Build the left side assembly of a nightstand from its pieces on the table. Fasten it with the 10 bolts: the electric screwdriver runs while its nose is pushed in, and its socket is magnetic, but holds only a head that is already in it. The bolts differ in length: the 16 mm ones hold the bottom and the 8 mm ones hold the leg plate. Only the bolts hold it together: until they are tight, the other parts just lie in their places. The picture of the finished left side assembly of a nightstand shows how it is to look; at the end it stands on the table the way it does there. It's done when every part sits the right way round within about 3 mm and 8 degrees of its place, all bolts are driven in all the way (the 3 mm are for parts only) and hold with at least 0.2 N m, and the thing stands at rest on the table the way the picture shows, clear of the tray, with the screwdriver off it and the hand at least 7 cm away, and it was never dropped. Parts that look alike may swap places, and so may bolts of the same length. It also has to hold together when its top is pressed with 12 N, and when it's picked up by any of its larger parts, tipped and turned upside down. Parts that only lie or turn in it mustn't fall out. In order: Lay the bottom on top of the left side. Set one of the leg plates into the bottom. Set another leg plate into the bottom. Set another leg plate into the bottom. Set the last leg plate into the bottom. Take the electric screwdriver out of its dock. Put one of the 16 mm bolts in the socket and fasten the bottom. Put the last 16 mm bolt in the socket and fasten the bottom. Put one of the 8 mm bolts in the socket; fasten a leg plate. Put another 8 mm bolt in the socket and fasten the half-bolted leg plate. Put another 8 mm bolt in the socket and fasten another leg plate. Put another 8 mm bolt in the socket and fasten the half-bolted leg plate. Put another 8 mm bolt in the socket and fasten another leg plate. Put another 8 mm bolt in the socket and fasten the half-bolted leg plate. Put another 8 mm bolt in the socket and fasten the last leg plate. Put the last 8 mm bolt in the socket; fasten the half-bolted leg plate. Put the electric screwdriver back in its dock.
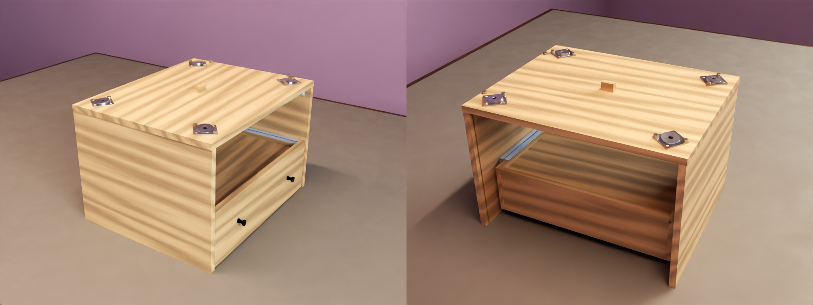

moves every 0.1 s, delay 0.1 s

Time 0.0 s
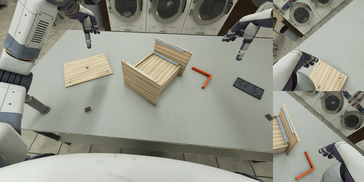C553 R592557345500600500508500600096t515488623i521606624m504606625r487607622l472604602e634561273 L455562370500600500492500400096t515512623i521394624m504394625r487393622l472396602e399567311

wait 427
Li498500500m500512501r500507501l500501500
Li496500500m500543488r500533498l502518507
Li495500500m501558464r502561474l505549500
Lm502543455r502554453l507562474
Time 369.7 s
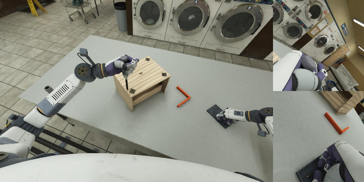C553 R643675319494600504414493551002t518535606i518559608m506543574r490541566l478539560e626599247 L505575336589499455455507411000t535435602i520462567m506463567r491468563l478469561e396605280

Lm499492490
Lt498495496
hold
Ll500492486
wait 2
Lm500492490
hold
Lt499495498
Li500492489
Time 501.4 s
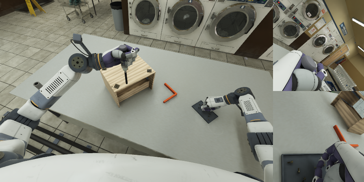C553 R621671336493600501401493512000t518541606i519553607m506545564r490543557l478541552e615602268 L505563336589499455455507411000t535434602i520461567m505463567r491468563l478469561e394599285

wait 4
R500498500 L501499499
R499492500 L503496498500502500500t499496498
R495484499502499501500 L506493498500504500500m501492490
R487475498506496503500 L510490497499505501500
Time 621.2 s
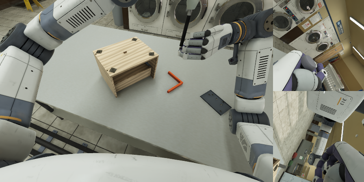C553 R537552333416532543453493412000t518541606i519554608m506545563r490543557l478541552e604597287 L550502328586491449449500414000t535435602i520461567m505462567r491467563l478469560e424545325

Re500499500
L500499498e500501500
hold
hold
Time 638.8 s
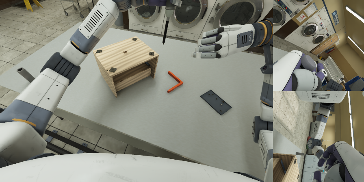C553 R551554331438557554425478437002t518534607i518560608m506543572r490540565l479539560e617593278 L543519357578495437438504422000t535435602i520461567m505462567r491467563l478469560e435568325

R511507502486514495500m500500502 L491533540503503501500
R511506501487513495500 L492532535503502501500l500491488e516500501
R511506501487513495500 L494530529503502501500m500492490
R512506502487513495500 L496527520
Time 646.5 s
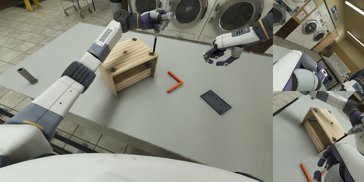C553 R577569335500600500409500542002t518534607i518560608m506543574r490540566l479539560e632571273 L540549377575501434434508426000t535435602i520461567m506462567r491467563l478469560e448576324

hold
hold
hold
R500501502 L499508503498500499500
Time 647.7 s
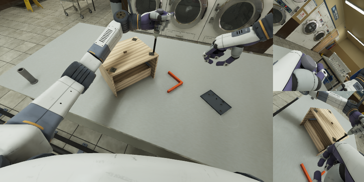C553 R577569335500600500409500542002t518534607i518560608m506543574r490540566l479539560e631571273 L540550377575501434434508426000t535435602i520461567m505462567r491467563l478469560e448576324

hold
hold
L499508503
hold
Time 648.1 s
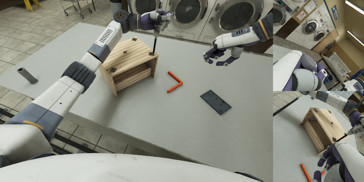C553 R577569335500600500409500542002t518534607i518560608m506543574r490540566l479539560e631571273 L540550377575501434434508426000t535435602i520461567m505462567r491467563l478469560e448576324

hold
hold
L500508502
hold
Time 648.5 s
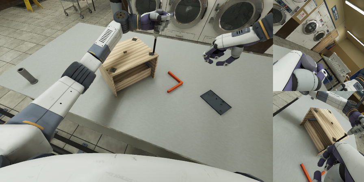C553 R577569335500600500409500542002t518534607i518560608m506543574r490540566l479539560e631571273 L539550377575501434434508426000t535435602i520461567m505462567r491467563l478469560e448576324

hold
Ll500492487
L500508502
hold
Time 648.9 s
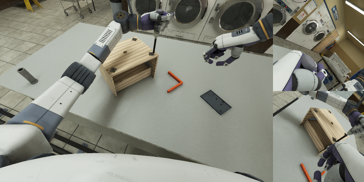C553 R577569335500600500409500542002t518534607i518560608m506543574r490540566l479539560e631571273 L540550377575501434434508425000t535435602i520461567m505462567r491467563l478469560e448577324

Lm500492489
hold
hold
hold
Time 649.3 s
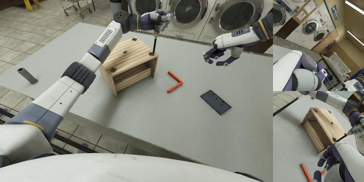C553 R577569335500600500409500542002t518534607i518560608m506543574r490540566l479539560e631571273 L540550377575501434434508426000t535435602i520461567m506462567r491467563l478469560e448576324

Lr498490491
hold
hold
hold
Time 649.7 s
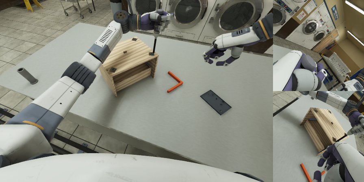C553 R577569335500600500409500542002t518534607i518560608m506543574r490540566l479539560e631571273 L540550377575501434434508426000t535435602i520461567m506462567r490467563l478469560e448576324

hold
hold
hold
hold
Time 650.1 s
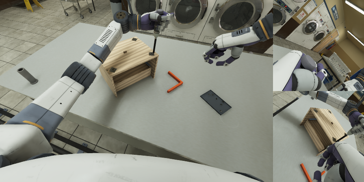C553 R577569335500600500409500542002t518534607i518560608m506543574r490540566l479539560e631571273 L540550377575501434434508426000t535435602i520461567m506462567r490467563l478469560e448576324

hold
Lr499490491
hold
hold
hold
Lm499492489l500491488
hold
hold
hold
Li500493489
hold
hold
Lm500492489
hold
hold
hold
hold
hold
hold
hold
hold
hold
Li501493490
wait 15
L499502503
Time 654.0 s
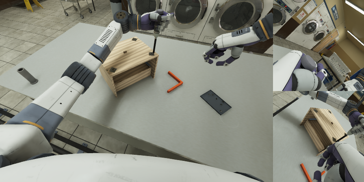C553 R577569335500600500409500542002t518534607i518560608m506543574r490540566l479539560e631571273 L540550377575501434434508426000t535435602i520461567m505462567r491467563l478469560e448576324

L499493503
L499479503e498488504
L499465501
L499462499l500492488
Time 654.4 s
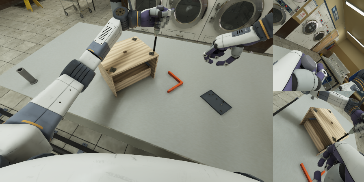C553 R577569335500600500409500542002t518534607i518560608m506543574r490540566l479539560e631571272 L539547377575500434434507425000t535435602i520461567m505462567r491467563l478469560e448574323

L500473498
L501486500
hold
hold
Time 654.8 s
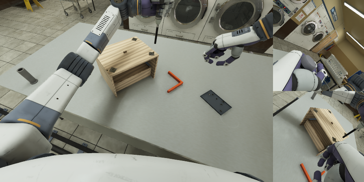C553 R577569335500600500409500542002t518534607i518560608m506543574r490540566l479539560e631571273 L539535377575499433434507425000t535435602i520461567m505462567r491467563l478469560e448568326

hold
hold
hold
B500498502
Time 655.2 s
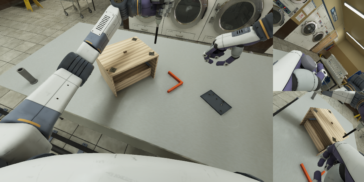C553 R577569335500600500409500542002t518534607i518560608m506543574r490540566l479539560e631571272 L539535377575499434434507425000t535435602i520461567m505462567r491467563l478469560e448568326

B498489508
B494476518
R503500499500500500500 B489462529
R504500498 B485451538
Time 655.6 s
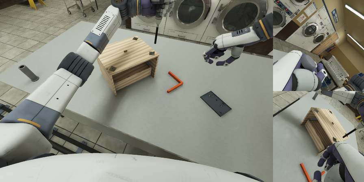C554 R577569335500600500409500542002t518534607i518560608m506543574r490540566l479539560e633571272 L540535377575499434434507425000t535435602i520461567m505462567r491467563l478469560e449568325

Lm501492489 B482444544
B480443546
B478444546
B478450541
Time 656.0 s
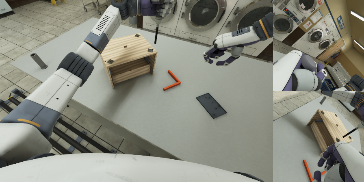C553 R577569335500600500409500542002t518534607i518560608m506543574r490540566l479539560e629571272 L539535377575499434434507425000t535435602i520461567m506462567r491467563l478469560e447568328

B481459534
Lt499498499m500492489 B485470526
Li501493489 B491484515
hold
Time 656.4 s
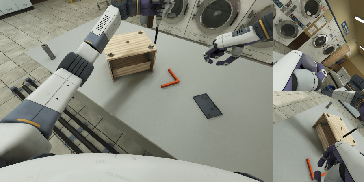C553 R577569335500600500409500542002t518534607i518560608m506543574r490540566l479539560e630571273 L539535377575500434434507425000t535435602i520461567m506462567r491467563l478469560e447568327

hold
Lm499492490
hold
hold
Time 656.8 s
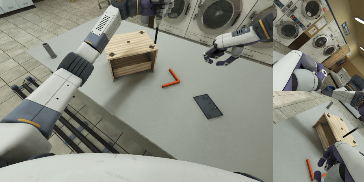C553 R577569335500600500409500542002t518534607i518560608m506543574r490540566l479539560e632571272 L539535377575499434434507425000t535435602i520461567m505462567r491467563l478469560e448568325

hold
hold
Lt499497498
hold
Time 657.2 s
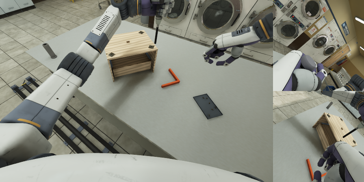C553 R577569335500600500409500542002t518534607i518560608m506543574r490540566l479539560e631571273 L539535377575499434434507425000t535435602i520461567m505462567r491467563l478469560e448568326

Ll501492489
Li501493490
hold
hold
Lm500492489
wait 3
Lt500497498
R502505498500499500500 Lr500490491
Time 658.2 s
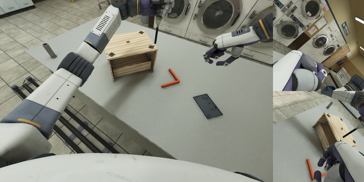C553 R577569335500600500409500542002t518534607i518560608m506543574r490540566l479539560e631571272 L539535377575499434434507425000t535435602i520461567m505462567r491467563l478469560e448568326

R505512496500497501500
R510523492500493502500 Ll500492489
R515534488501490503500 Lt499497498l499490488
R519543486501488504500 Lr499490491
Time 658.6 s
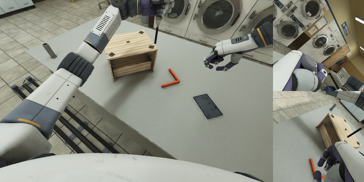C553 R580576333498600500407498536002t518534607i518560608m506543574r490540566l479539560e633573268 L539535377575499434434507425000t535435602i520461567m505462567r491467563l478469560e448568325

R521549484500486504500 Lm501492490
R521550484500485504500
R520549484501486503500
R520549484501486503500 Lr498490491
